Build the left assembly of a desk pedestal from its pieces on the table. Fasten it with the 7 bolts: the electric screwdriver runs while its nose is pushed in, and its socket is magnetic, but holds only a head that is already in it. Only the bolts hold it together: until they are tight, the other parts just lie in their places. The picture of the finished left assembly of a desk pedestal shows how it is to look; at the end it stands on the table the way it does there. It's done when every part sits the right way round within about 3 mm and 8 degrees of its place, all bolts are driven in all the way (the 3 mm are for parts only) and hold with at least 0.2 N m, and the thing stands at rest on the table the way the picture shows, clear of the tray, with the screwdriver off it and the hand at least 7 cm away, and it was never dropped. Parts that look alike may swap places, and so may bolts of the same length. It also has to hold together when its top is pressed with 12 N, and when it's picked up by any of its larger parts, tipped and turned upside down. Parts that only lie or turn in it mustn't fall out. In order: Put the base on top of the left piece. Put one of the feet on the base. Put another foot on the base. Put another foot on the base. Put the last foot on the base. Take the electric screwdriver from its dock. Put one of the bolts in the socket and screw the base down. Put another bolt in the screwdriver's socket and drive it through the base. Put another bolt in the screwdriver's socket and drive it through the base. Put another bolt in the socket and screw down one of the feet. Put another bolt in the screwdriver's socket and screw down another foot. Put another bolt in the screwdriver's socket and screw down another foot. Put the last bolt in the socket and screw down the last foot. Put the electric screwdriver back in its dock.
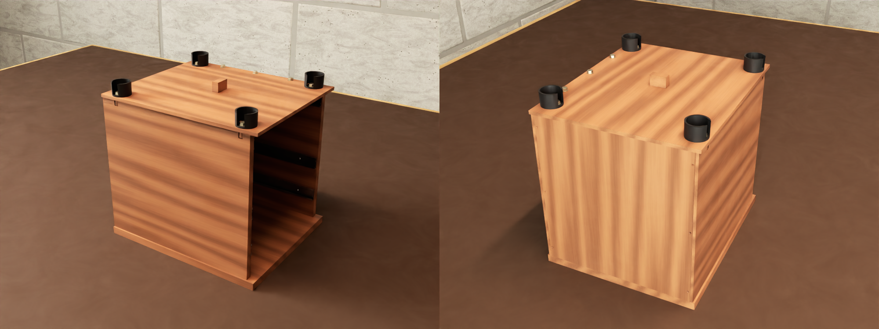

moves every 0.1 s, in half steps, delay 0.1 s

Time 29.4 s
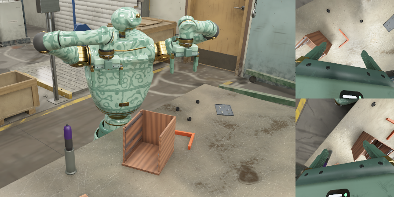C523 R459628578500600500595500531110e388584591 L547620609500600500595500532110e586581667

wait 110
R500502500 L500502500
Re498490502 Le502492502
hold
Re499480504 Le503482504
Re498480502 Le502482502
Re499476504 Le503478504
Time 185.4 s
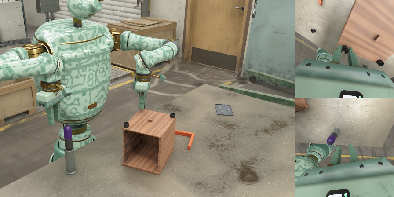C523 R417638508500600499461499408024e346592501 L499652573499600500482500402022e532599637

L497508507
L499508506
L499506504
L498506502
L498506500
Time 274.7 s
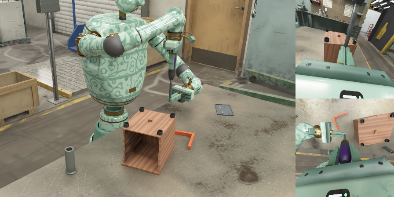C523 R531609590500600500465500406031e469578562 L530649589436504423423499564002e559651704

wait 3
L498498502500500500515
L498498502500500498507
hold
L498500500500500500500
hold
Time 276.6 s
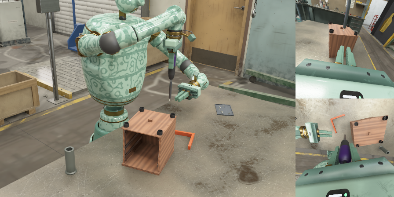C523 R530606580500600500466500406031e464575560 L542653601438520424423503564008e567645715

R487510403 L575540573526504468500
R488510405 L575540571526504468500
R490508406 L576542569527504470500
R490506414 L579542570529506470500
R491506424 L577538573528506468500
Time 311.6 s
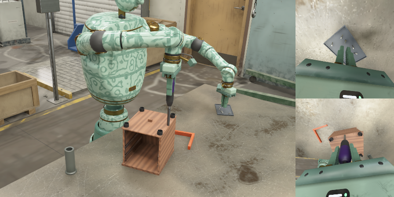C523 R526620541500600499465500406031e456573557 L620695673499600500444500583008e581614729

R498504500 L500504500
R498500500 L498508498500498500500
R498498500 L495516497
R498496500 L495522497500498500500
R498496500 L495526497500498500500
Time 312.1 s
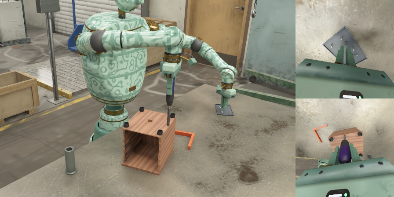C523 R526619541500600499465500406031e456573557 L619697673499600500444500583008e581615728

R498494500 L496522499
R498490500 L498514500
R498486502 L498508502
R498484502
R500480502 L498500502500498500492
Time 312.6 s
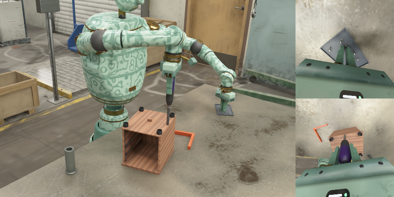C523 R526618541499600500465500406031e457572558 L619702673499600500443500582008e580618727

R500474510
R498474523
R500472543
R503468567
R503468589
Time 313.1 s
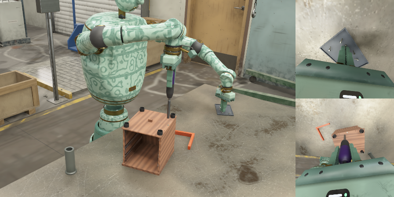C523 R527612547500600500465500406031e456569558 L619702673499600500442500582002e580618727

R503468601
R504472607
R505476609
R504478603
R503478591
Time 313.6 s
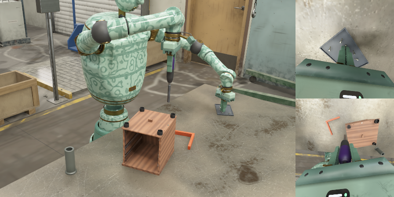C523 R528605574500600499466499406031e458564561 L619702673499600500442500582002e580618727

R501482569
R499490547
R499494525
hold
hold
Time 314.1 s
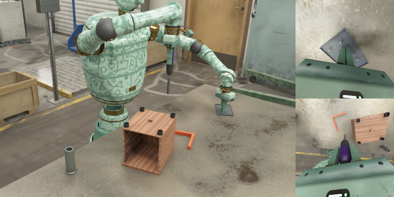C523 R528602587500600500466500406031e462562564 L619702673499600500442500582002e580618727

R498498500
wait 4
L500496500500500500508
L498492500
L496482499
L493472495498500500508
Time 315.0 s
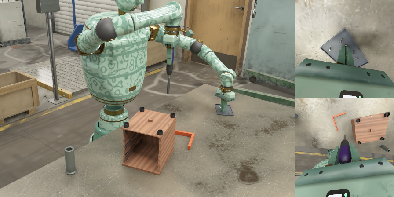C523 R528602587500600500465500406031e462562564 L619701673499600500442500582002e580618727

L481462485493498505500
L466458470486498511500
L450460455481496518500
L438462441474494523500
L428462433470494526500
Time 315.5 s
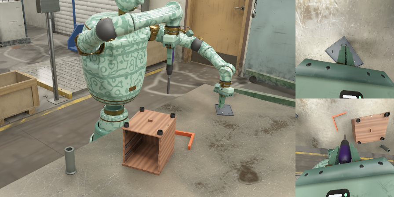C523 R528602587500600500465500406031e462562564 L612692667492599491441503581003e581615731

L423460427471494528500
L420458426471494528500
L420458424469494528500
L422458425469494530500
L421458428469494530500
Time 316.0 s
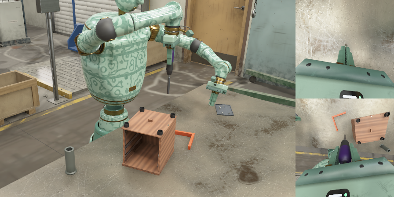C523 R528602587500600500465500406031e462562564 L593682648471589465435508576003e580618732

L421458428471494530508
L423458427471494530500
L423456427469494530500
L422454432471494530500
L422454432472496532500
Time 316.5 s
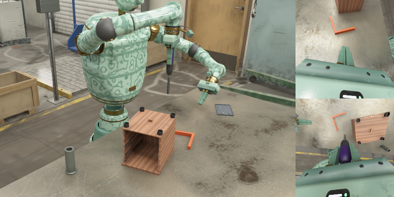C523 R528602587500600500465500406031e462562564 L572670629452566443429508570001e577625729

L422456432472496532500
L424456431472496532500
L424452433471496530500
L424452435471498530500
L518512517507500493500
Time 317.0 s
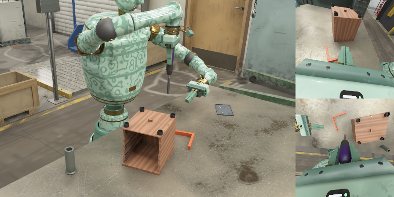C523 R528602587500600500465500406031e462562564 L552658611440534428425504565001e571637721

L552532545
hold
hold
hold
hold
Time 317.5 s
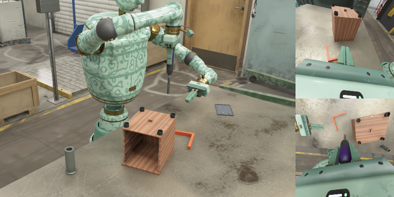C523 R528602587500600500466500406031e462562564 L555660613441538429425505566001e572636723

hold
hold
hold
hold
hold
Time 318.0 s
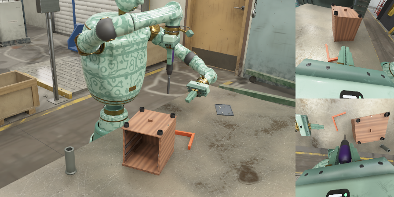C523 R528602587500600500465500406031e462562564 L555660613441538429425505566001e572636723

hold
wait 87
L500502502499502496500
L501506506500506490500
L508514509500510478500
L513520514499516465500
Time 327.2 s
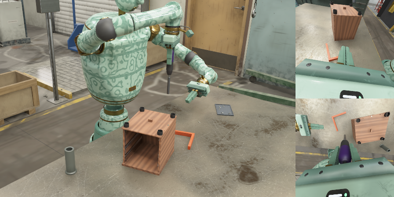C523 R528602587500600500465500406031e462562564 L555661613441542431427509568001e572635722

L520528517497522454500
L524534520498528445505
L527536521499532441500
L527536523501536443505
L527536523503540444500
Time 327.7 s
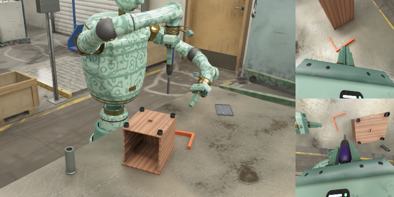C523 R528602587500600500465500406031e462562564 L561670618451565443456538581003e576629721

L527536523506542446500
L527536523506544448500
L525534526509546451505
L525532526512548455500
L527534523514550457500
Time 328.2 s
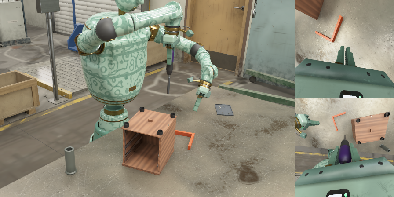C523 R528602587500600500465500406031e462562564 L568680624468588464512542590006e579621716

L529534523515550460500
L529532523517552462500
L529532525520554466500
L527532523523552469500
L522532520520544476500
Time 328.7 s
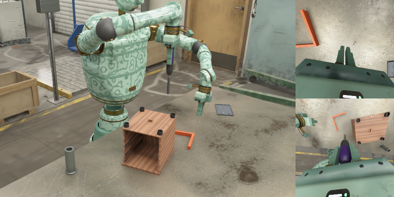C523 R528602587500600500465500406031e462562564 L576689631489599488564516575006e580614707

L518530517515532481500
L512524512510520488500
L505516507505510495500
L501508504502504498500
hold
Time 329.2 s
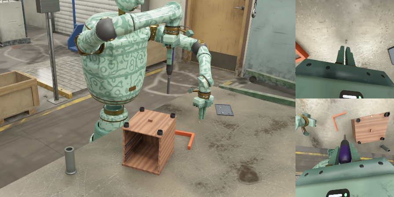C523 R528602587500600500465500406031e462562564 L580696634500600499580501560006e579613701

hold
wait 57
L500500500
L500502500500498500500
L498504502500496500500
L496506503500496500500
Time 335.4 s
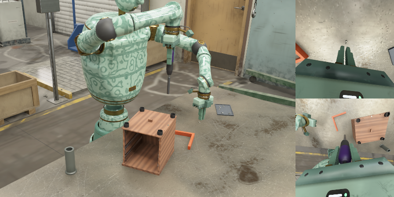C523 R528602587500600500465500406031e462562564 L580696634500600499580501560006e579613701

L497508505500496500500
L499508504500494500500
L499508504500494500500
L498510502500494500500
L498512502
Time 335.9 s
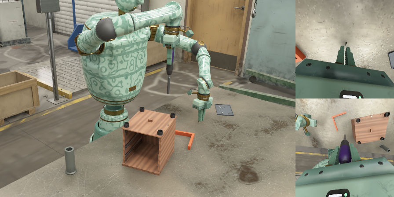C523 R528602587500600500465500406031e462562564 L579698634500600499577501564006e579615701

L498510502500498500500
L498508502
L498508500
L498508500
L498506500
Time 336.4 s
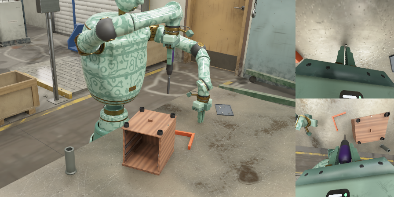C523 R528602587500600500465500406031e462562564 L579701635500600499575501566006e578616701

L498504502
L498504502
L500504502
L500504500
hold
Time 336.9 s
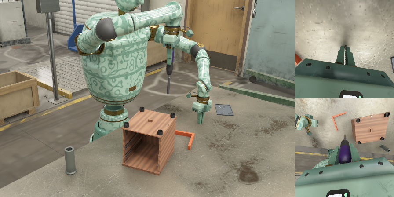C523 R528602587500600500465500406031e462562564 L579703635500600499575501566006e578617701

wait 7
L500502500
L502500500
L502498500
hold
L500498500500500500494
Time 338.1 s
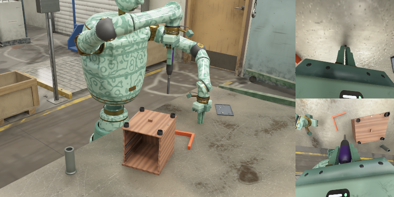C523 R528602587500600500465500406031e462562564 L579703635500600500575500566006e578617701

hold
hold
hold
hold
hold
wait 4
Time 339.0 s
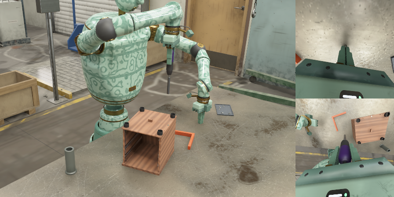C523 R528602587500600500465500406031e462562564 L579703635500600500575500566002e578617700

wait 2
L498498502500500500508
L498494502
L498486500
L497476496498496502500
L493466493495492505508
L483460487490482512500
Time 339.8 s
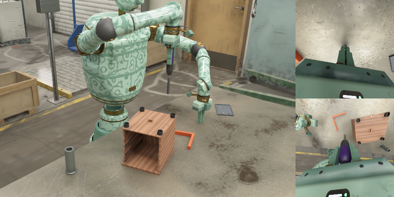C523 R528602587500600500465500406031e462562564 L579700635499600499575501566002e579616701

L474458481483472520500
L464456470479462527500
L458454463476456533500
L453452458475452538500
L453454458475452541500
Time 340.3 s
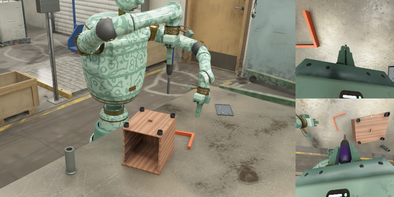C523 R528602587500600500465500406031e462562564 L572689628483597482551525582003e580616708

L451454459478454545500
L451452459481456549500
L453452458483458550500
L455452458486460552500
L455452458488462555500
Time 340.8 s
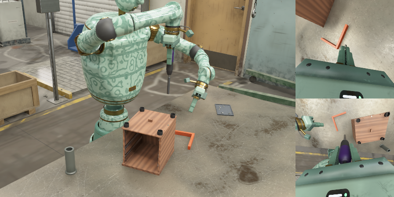C523 R528602587500600500465500406031e462562564 L559676617460579454499550587003e578624714

L456452460489466557500
L456452464491470559500e472552503
L456450464491472561500
L454450464494476562500
L454450462494480564500
